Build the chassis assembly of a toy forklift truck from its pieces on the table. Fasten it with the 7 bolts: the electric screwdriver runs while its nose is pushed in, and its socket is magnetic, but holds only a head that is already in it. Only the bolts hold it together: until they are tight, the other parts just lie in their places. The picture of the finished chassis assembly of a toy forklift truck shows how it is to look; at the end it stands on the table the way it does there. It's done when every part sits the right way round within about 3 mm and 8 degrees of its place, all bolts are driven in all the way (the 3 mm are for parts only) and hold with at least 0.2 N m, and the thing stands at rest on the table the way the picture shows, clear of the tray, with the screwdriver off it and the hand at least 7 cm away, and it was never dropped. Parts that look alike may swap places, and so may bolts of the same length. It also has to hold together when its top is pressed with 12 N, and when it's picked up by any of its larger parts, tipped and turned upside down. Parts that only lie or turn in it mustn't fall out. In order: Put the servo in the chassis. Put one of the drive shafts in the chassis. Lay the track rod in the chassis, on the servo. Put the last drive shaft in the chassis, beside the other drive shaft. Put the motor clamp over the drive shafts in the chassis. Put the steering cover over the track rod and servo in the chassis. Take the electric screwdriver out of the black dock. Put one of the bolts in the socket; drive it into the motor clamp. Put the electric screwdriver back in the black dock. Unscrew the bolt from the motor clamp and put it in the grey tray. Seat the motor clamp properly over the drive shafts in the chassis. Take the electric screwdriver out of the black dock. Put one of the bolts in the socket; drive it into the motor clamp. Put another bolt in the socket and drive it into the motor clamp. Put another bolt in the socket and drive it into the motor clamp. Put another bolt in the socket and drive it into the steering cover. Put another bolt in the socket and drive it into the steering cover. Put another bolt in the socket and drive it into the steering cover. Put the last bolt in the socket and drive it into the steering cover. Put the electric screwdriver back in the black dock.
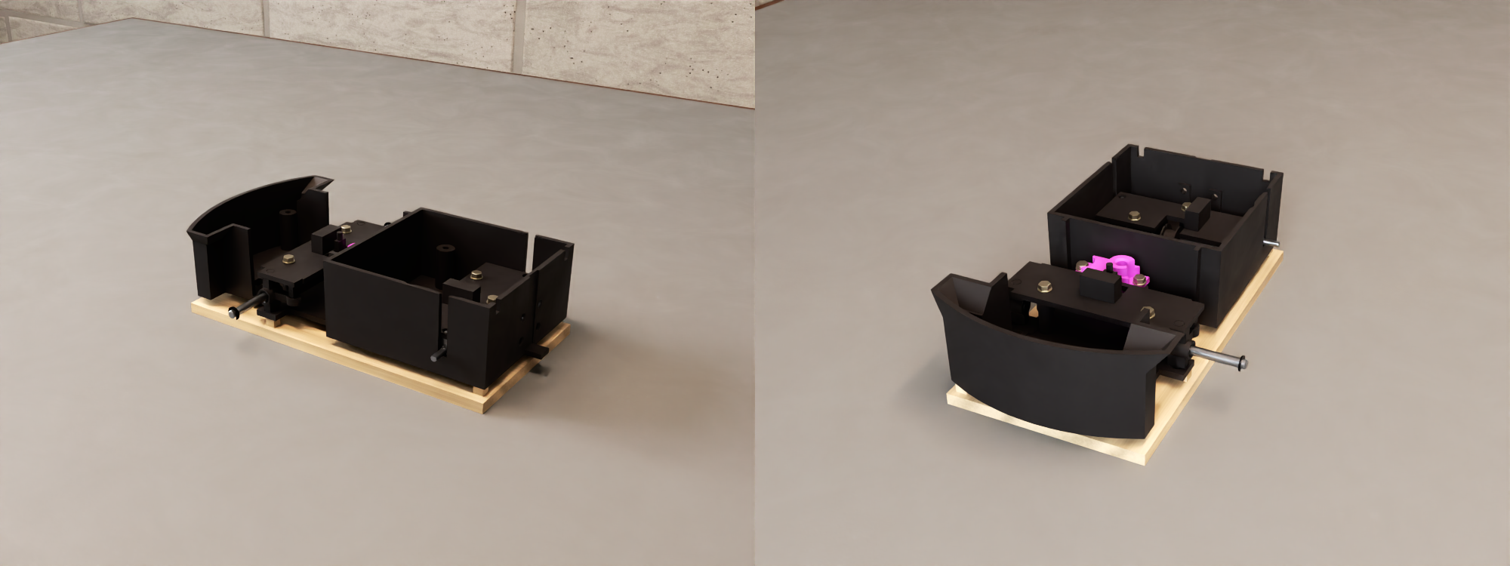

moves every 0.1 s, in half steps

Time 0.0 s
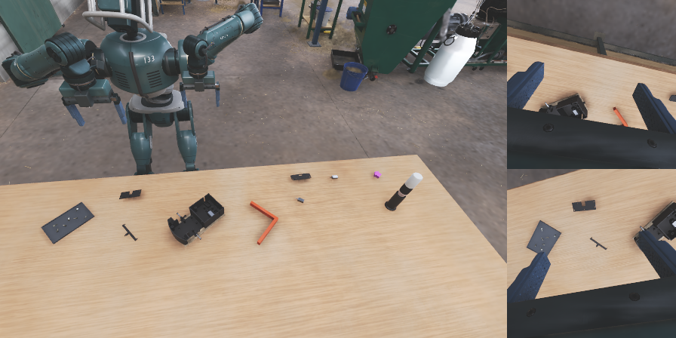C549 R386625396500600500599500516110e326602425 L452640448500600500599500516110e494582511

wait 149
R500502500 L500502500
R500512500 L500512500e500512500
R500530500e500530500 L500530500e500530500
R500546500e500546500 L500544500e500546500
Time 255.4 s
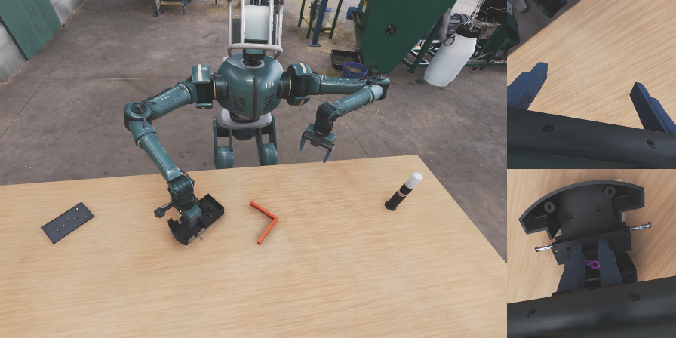C549 R448707358499600499426500568017e404633416 L568682430500600500582500442102e628626475

R496500502
hold
R497500499
R499500498
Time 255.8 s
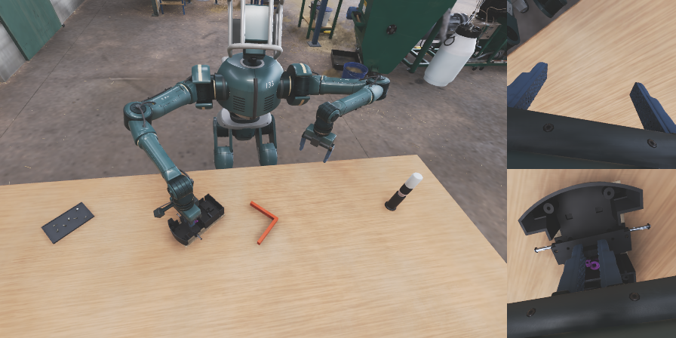C549 R447707358499600499426500568017e403633416 L568682430500600500582500442102e628626475

R501500497
hold
R501502502
hold
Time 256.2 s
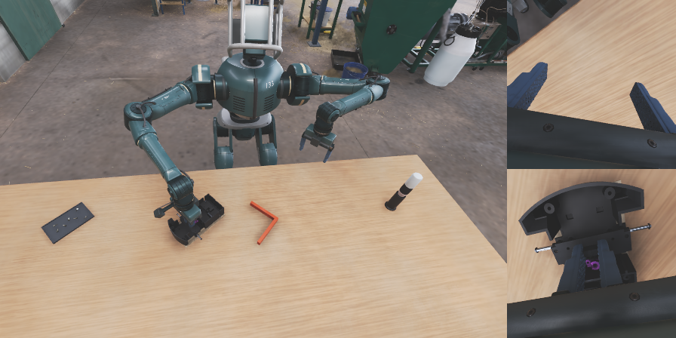C549 R448707358499600499426500568017e404633416 L568682430500600500582500442102e628626475

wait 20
R500502500
R500504500500502500500
R500506500
R500506500
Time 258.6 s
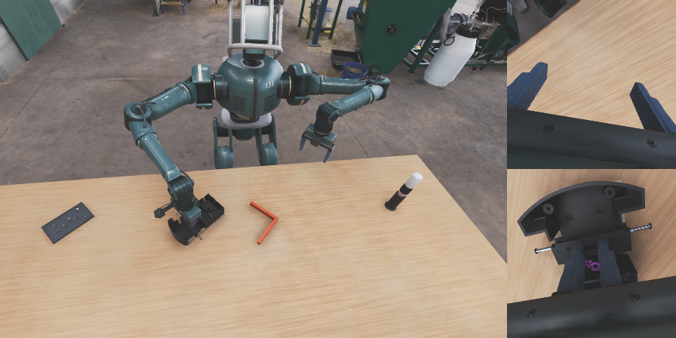C549 R448708358499600499427500568017e404633416 L568682430500600500582500442102e628626475

hold
hold
L500500500
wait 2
R500506500500500500515
R500506500500500500508
hold
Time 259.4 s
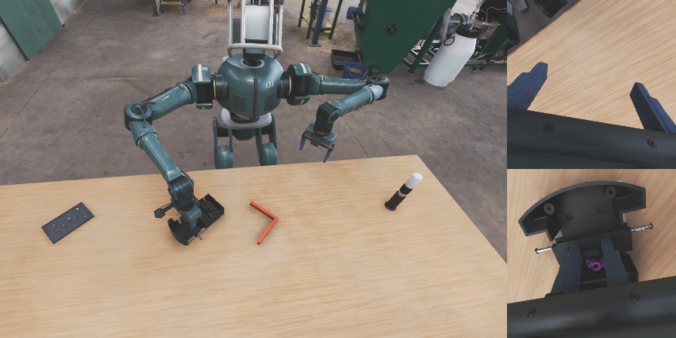C549 R448708357499600499427500568029e404634416 L568681430500600500582500442102e628626475

hold
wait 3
R500498500
R499490503
R501474502
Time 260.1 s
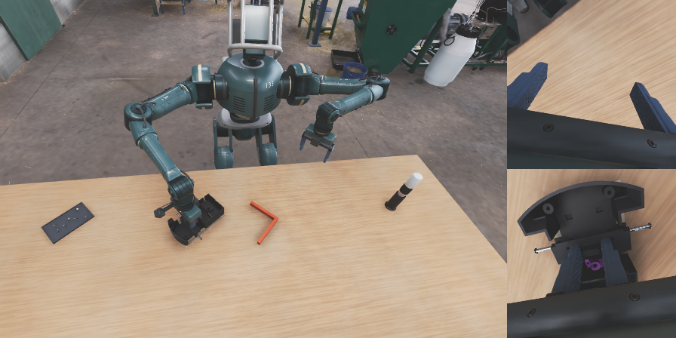C549 R448707358499600499427500568025e403633416 L568682430500600500582500442102e628626475

R502460499500500500500
R502452499
R503448501
R503454501
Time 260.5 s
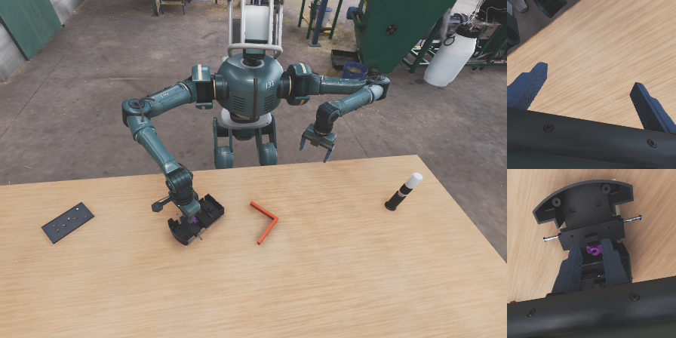C549 R448697358499600499427500568025e403629417 L568681430500600500582500442102e628626475

R501468502
R500484500
R500494500
hold
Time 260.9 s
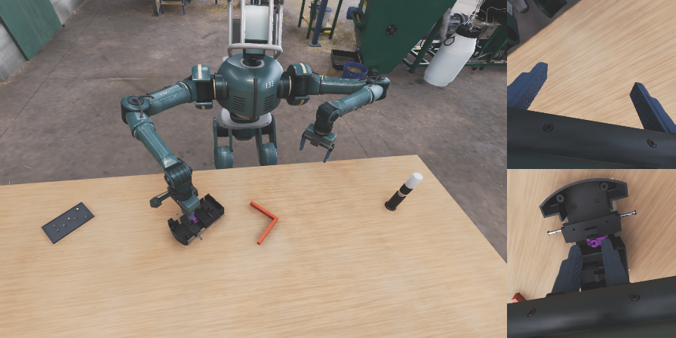C549 R448693358499600499427500568025e403628417 L568681430500600500582500442102e628626475

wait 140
L502498499500498500503
L512494492500492500500
L526490484500486500496
L545484474500478500500
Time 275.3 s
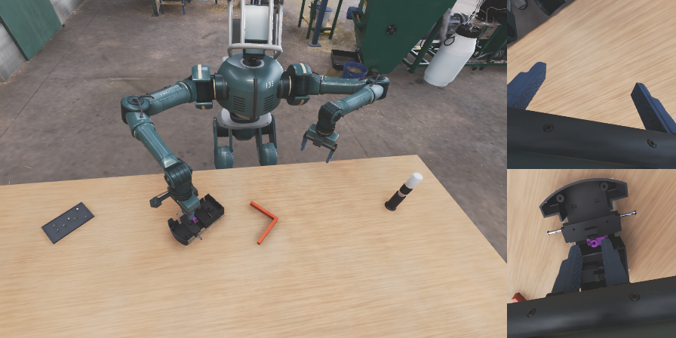C549 R448693358499600499427500568025e403628417 L571680428500600500585500447102e628626477

L559480467500470500496
L568476465500466500496
L569476464500464500496
L568474462499464498496
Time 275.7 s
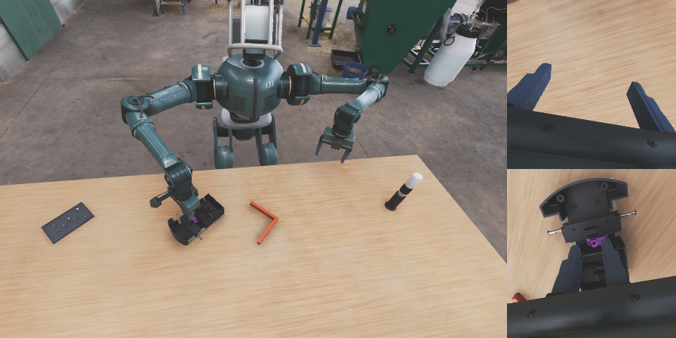C549 R448693358499600499427500568025e403628417 L585675420499600500595501469094e630627481

L567474463499464498496
L567474463500464500496e497490499
L568474462500464500496
L568476462499466498496
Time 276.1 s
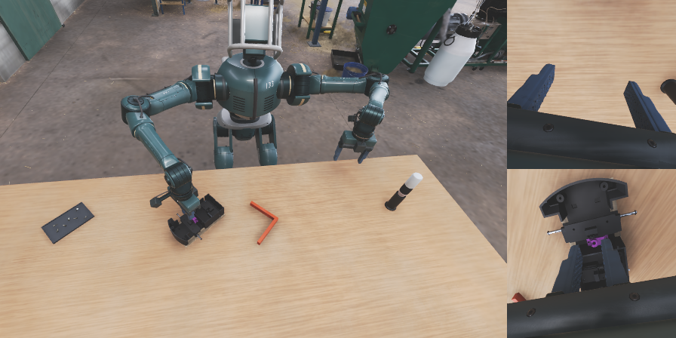C549 R448693358499600499427500568025e403628417 L599670412499600500600501496086e629626480

L566476462499466498496
L566476462499464498496
L567474461500464500496
L567476463500466500496
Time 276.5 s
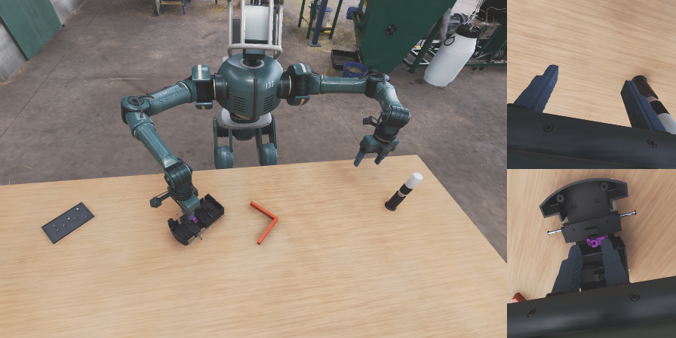C549 R448693358499600499427500568025e403628417 L614664404499600500598501522078e628624476

L567476463499464498496
L566476462501464497496
L566474462499464498496e473478457
Re502498499 L564476462500466500496
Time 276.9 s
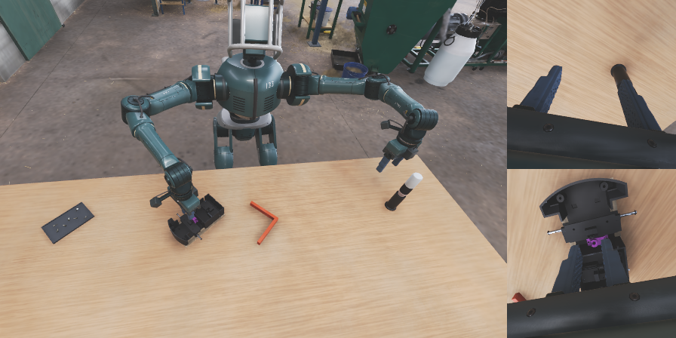C549 R448693358499600499427500568025e403628417 L627660396499600501590500544070e623621469

L559476467499470498496
L545482474499476498496
L531490482499484498496
L515496490
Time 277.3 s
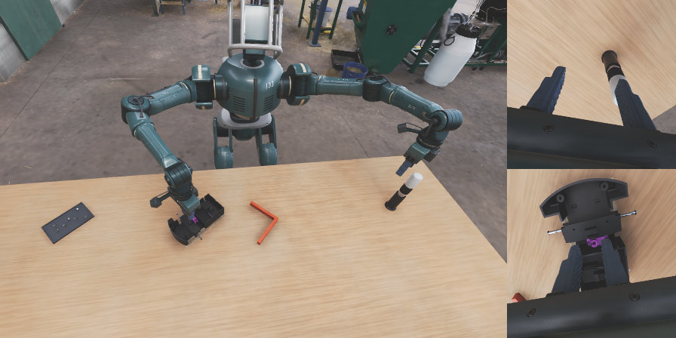C549 R448693358499600499427500568025e403628417 L638655390499600500578500563062e618618460

hold
hold
hold
L500500500500498500500
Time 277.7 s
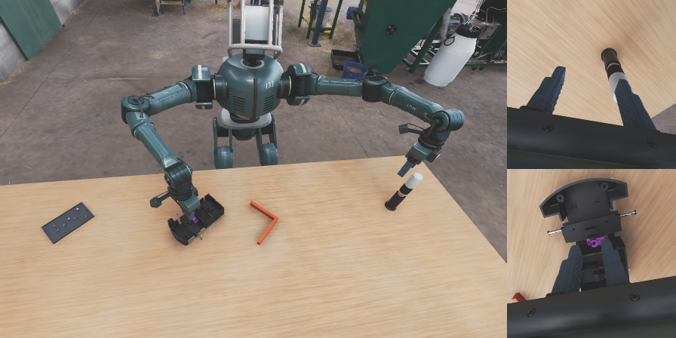C549 R448693358499600499427500568025e403628417 L639655389500600500577500563062e617618459

hold
B500505500
B500513500
B500522500
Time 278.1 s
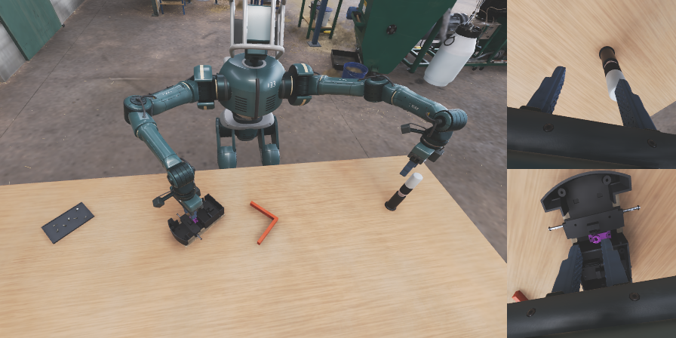C549 R450693358499600499427500568025e405628418 L641655390500600500577500564062e619618460

B500527500
B500529500
B500528500
B500524500
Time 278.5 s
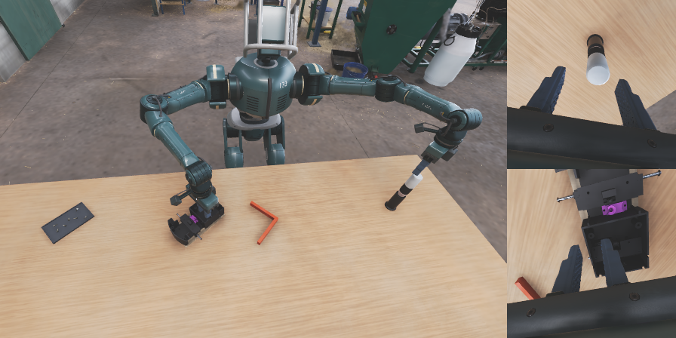C549 R462693360499600499427500568025e417628420 L653655392500600500577500564062e631618462

B500517500
B500508500
hold
hold
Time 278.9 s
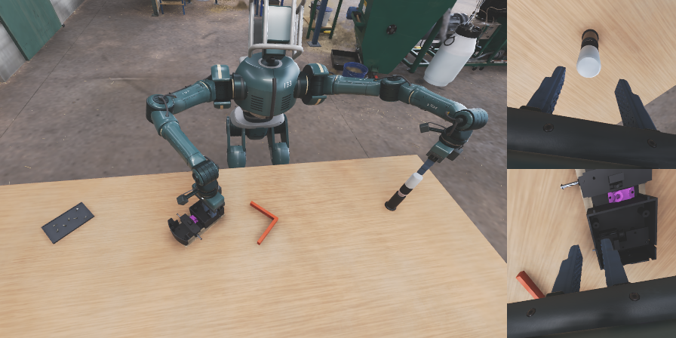C549 R467693361499600499427500568025e422628420 L658655392500600500577500564062e636618462

hold
hold
hold
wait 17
L500502500500500500497
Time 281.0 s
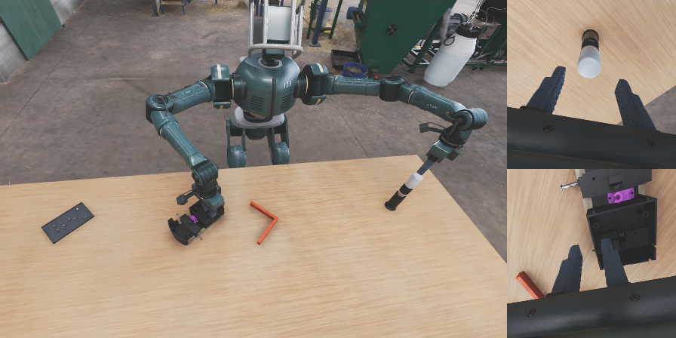C549 R467693361499600499427500568025e421628420 L658655392500600500577500564061e636618462

L497514499
L496532500500500500497
L496548497
L498556496500502500500
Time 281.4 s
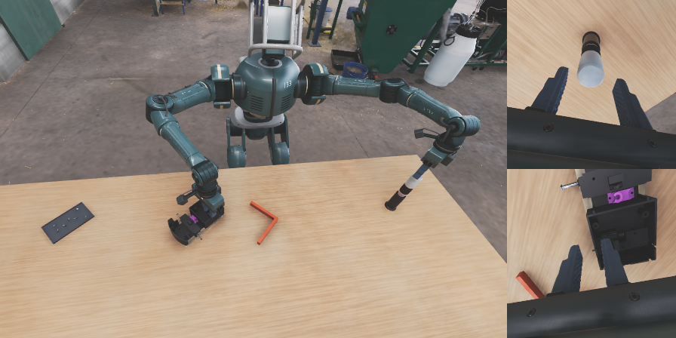C549 R467693361499600499427500568025e421628420 L657663392500600500577500564056e638620464

L499560498
L501560502
L503560501
L502558499500500500503
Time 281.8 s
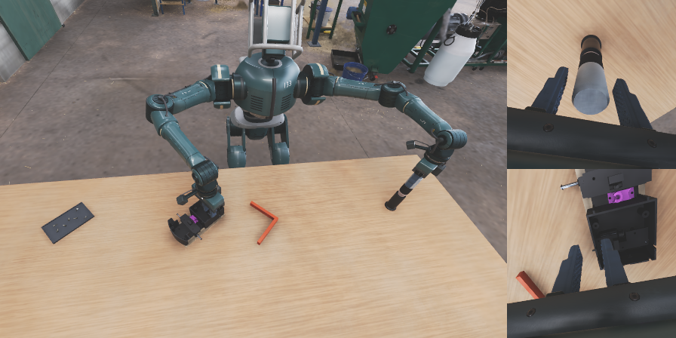C549 R467693361499600499427500568025e421628420 L657676392500600500578500563056e640626465

L500550500
L501540502500500500497
L501522502
hold
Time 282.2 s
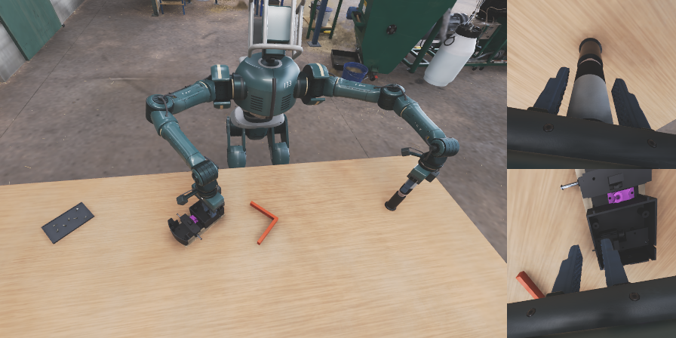C549 R467693361499600499427500568025e421628420 L657683392500600500578500563054e641629466

hold
hold
L500500500
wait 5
L500500500500500500460
L500500500500500500460
L500500500500500500460
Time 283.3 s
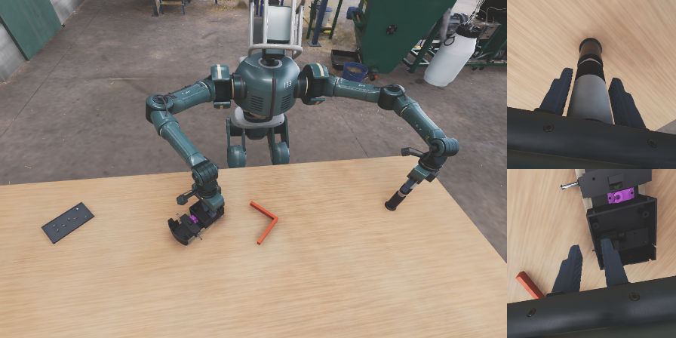C549 R467693361499600499427500568025e421628420 L657683392500600500578500563041e641629466

L500500500500500500460
hold
hold
hold
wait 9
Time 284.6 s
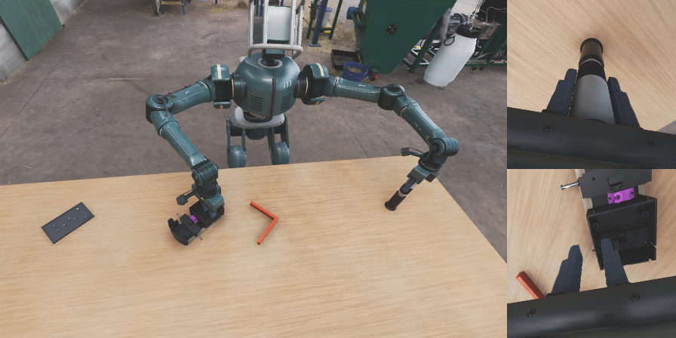C549 R467693361499600499427500568025e421628420 L657683392499600500578501563037e641629466

R500500500500500500503
R497500504500508500500 L501490502
R493498508500522500494 L501474502
R489496514500530500500 L500450500
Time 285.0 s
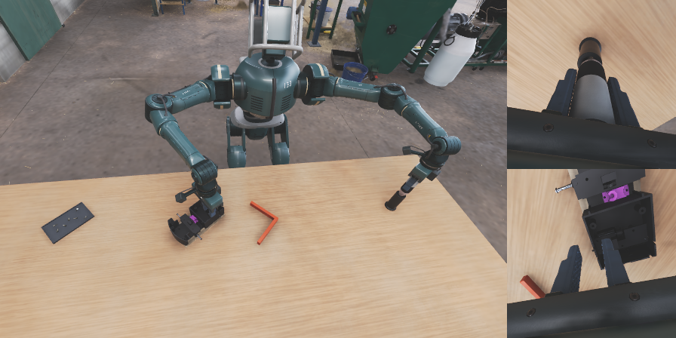C549 R466692362499600499435500576022e421627421 L657680392500600501577500563037e641629466

R487498518500534500494 L496430497
R485500519500536500500 L496422497
R484498517499536498500 L496422500
R486496516499536498500 L486426498
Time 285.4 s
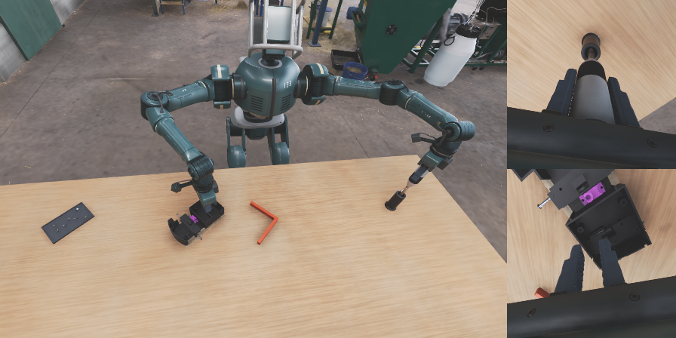C549 R463692366499600499457501590020e416627424 L657664392500600500578500563037e639623464

R487498518500536500496 L468430494500504500500e486464494
R485498519500536500500 L441450490500508500500
R486498516500536500500 L416474485500512500500
R486500516502536499500 L401492483500512500500
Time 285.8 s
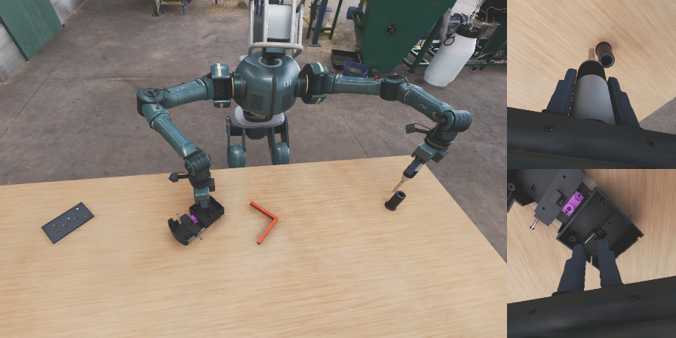C549 R460692369499600499480501598016e413626427 L645655390500600500581500559037e637618463

R488498515502536499496 L398498481500512500500
R487498518500536500500 L398502481500514500500e480490483
R486498516500536500500 L398502481498514501500
R488498515500534500500 L398498481498512501500
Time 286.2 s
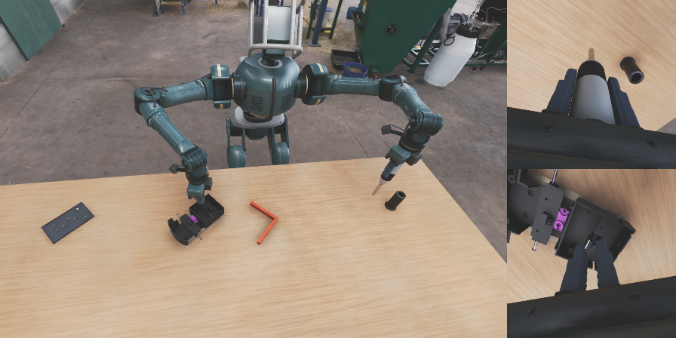C549 R457691373499600500510500599012e409627430 L620656386500600500587500550037e633616460

R489496514500536500500 L397496479501512502500
R489498517500536500500e489494514 L401496479501514502500
R486498516502536499503 L401496479500514500500e459486465
R486498516502532499500 L402496481500514500500
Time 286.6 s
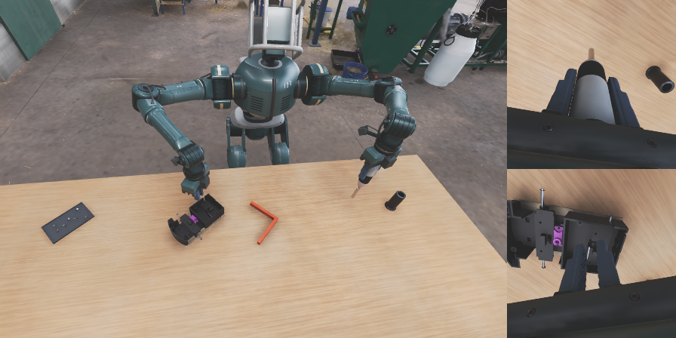C549 R455691376500600500533500594014e407626433 L601656382500600500591500542037e625614452

R488498515500530500496 L400496482500514500500
R492502511500520500500 L401500483500512500500
L396496482498512501500
L397494484498512501500
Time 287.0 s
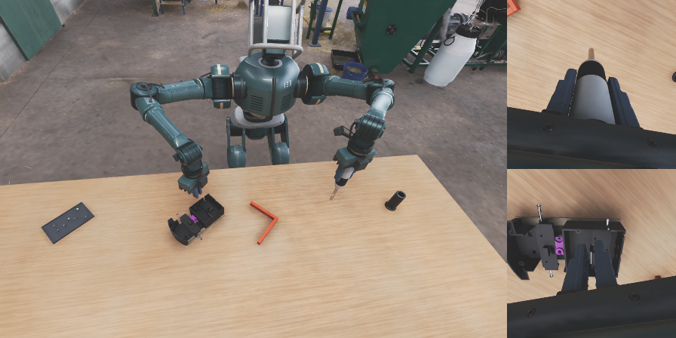C549 R453691379500600500547500588009e405626435 L579655378500600500594500533037e614613444

R500500500500500500500 L400494484500514500500e433490467
L399496483500514500500
L399496483500512500500
L403498483500512500500
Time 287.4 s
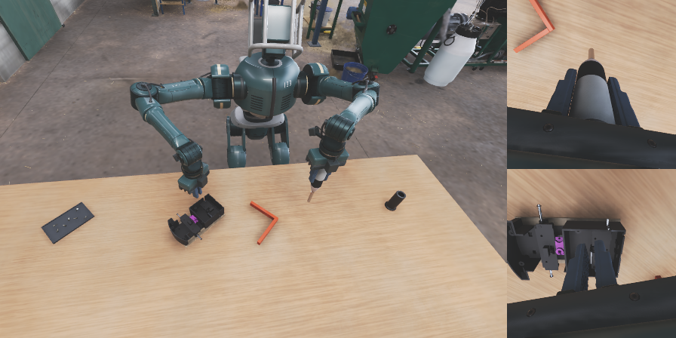C549 R453691379500600500547500588009e405626435 L557655374500600501597500524037e598612436

L410498483498512501500
L428498488498510501500
L451498492
L475498495500502500500
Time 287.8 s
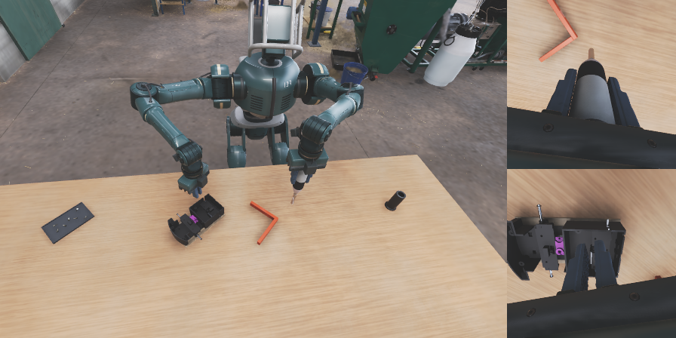C549 R453691379500600500547500588009e405626435 L540655372500600500599500517037e584613432

hold
hold
hold
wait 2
B500499500
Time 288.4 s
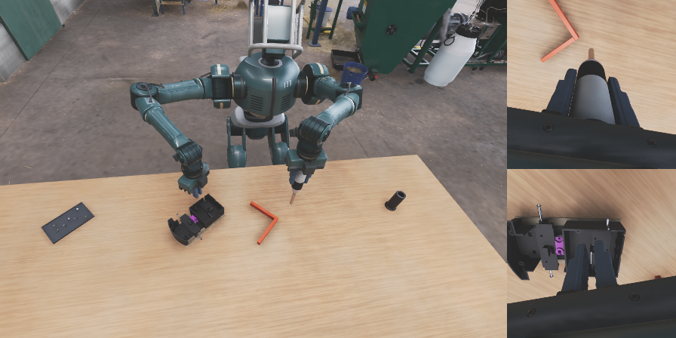C549 R453691379500600500547500588009e405626435 L540655371500600500599500516037e583613432

B500496500
B500493500
B500490500
B500488500
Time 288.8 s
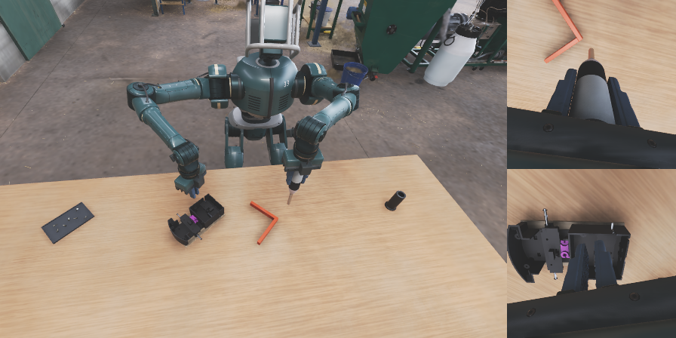C549 R451691378500600500547500588009e402626435 L538655371500600500599500516037e580613432

B500486500
B500483500
B500480500
B500477500
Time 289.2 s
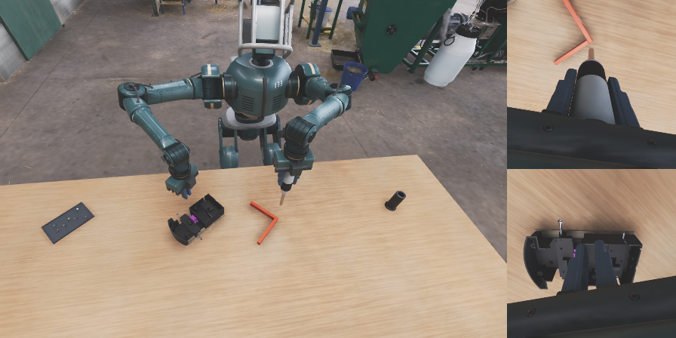C549 R442691377500600500547500588009e395626433 L529655370500600500599500516037e573613431

B499475500
B499473500
B500471500
B500469499
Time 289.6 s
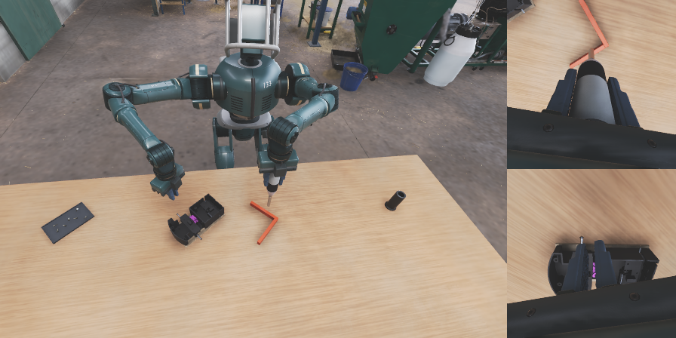C549 R430691375500600500547500588009e383626432 L517655368500600500599500516037e562613429

B500467499
B500466500
B500465500
B499464500
